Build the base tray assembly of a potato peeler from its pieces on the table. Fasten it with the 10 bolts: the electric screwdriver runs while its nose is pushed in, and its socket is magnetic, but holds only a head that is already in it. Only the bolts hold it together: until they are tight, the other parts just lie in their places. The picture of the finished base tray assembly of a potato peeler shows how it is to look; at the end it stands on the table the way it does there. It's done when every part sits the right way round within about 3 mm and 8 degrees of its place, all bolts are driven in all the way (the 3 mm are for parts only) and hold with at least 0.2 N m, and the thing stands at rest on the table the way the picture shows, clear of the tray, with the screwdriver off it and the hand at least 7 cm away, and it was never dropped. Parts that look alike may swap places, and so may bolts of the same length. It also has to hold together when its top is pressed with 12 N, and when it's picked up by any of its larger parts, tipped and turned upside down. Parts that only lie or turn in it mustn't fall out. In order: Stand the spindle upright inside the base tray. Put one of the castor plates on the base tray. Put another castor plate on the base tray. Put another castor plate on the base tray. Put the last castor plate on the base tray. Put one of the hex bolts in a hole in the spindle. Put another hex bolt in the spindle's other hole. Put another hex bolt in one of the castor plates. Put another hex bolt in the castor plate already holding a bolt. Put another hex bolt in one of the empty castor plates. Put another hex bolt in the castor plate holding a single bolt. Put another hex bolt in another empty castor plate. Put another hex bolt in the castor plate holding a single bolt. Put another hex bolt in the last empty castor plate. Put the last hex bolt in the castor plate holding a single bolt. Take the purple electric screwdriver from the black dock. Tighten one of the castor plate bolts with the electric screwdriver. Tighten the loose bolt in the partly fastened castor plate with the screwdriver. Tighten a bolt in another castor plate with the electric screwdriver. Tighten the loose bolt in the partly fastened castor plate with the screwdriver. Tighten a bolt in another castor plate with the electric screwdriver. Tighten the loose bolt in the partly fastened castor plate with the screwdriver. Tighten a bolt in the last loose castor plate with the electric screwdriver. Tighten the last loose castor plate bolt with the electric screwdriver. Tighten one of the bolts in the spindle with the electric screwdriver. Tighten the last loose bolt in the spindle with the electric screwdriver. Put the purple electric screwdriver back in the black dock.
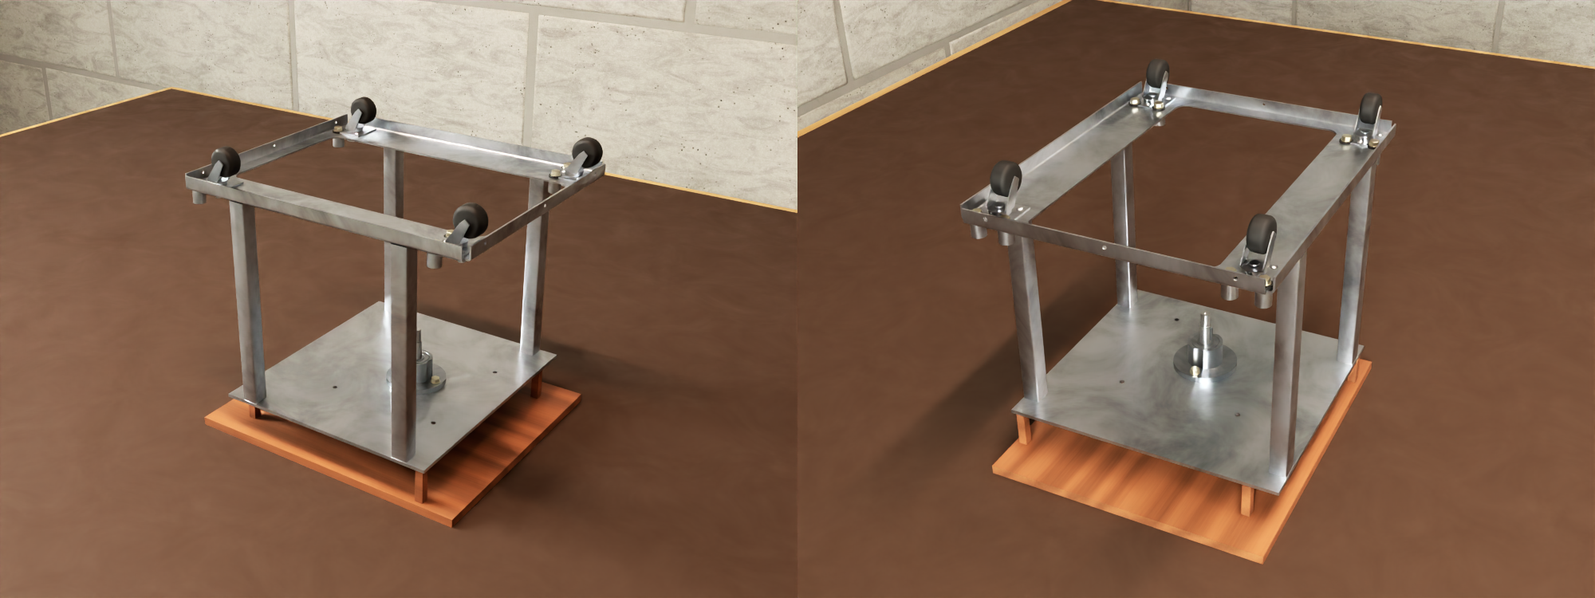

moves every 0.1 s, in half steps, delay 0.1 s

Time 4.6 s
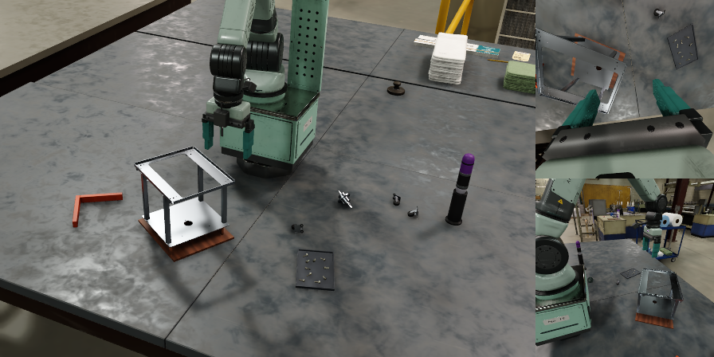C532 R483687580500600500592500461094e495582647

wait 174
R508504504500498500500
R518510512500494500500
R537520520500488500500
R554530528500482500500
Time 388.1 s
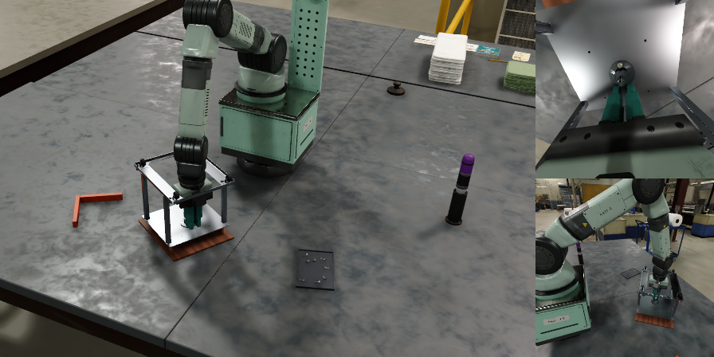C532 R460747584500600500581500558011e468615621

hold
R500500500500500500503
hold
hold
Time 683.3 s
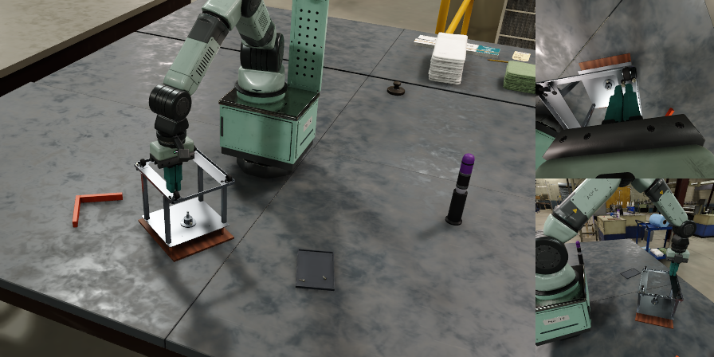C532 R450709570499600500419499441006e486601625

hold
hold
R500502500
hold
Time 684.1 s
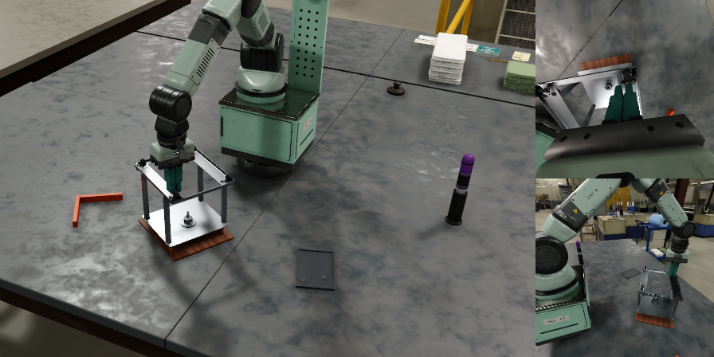C532 R450709570499600500419499441006e486602625

R500502500
R500502500
hold
hold
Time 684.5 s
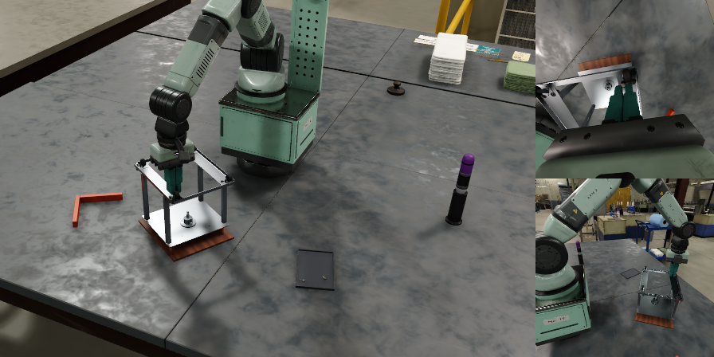C532 R450710570499600500419499441006e486602625

hold
hold
hold
hold
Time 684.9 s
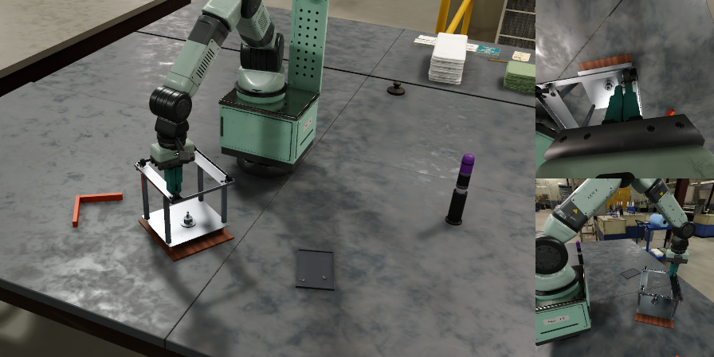C532 R450710570499600500419499441006e486602624

hold
hold
hold
hold
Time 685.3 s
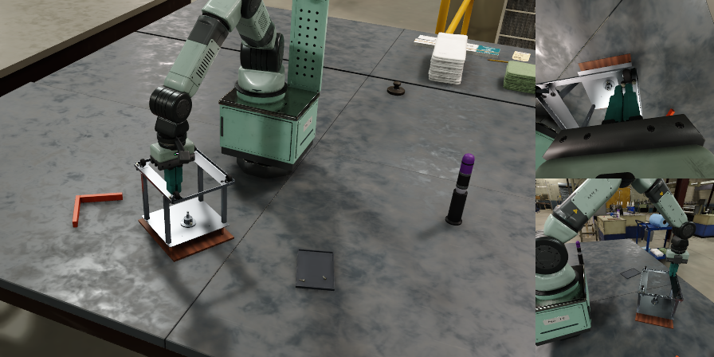C532 R450710570499600500419499441006e486602624

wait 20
R500502500500500500514
R500502500500500500504
R500500500
R497498500500500500497
R500500500500500500500
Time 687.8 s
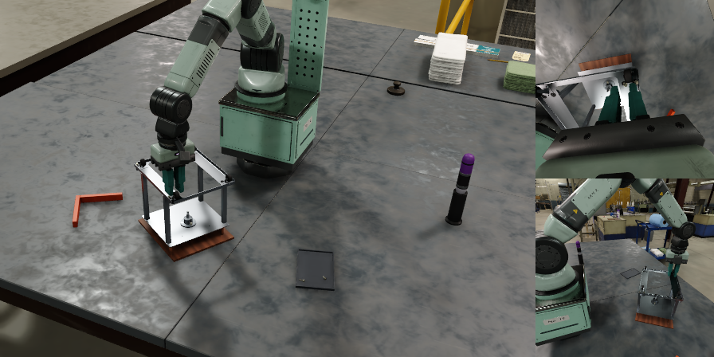C532 R450710570499600500419499441011e486602624

hold
R500500500500500500497
hold
hold
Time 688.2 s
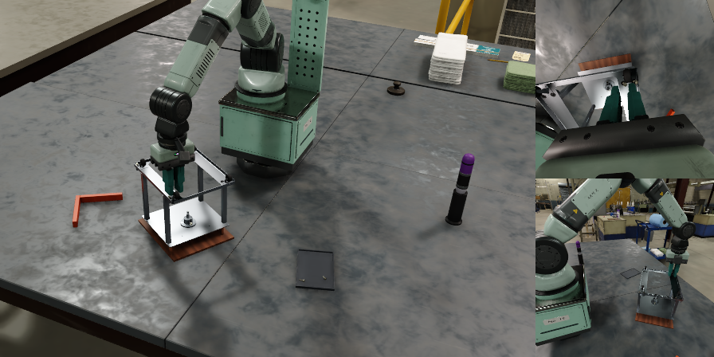C532 R450710570499600500419499441016e486602624

R500500500500500500497
hold
hold
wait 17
R500492500
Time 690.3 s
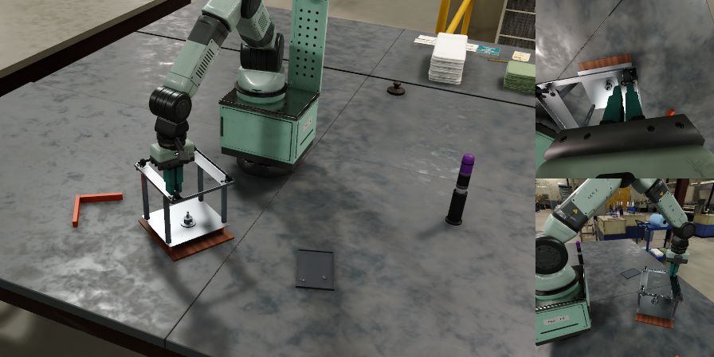C532 R450710570499600500419499441010e486602624

R500480500
R500478500
hold
hold
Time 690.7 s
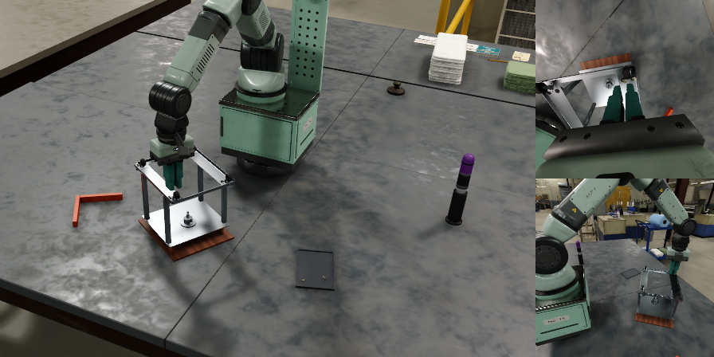C532 R450707570499600500419499441010e487600626

hold
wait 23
R499500498500500500516
R498500497
R497500495
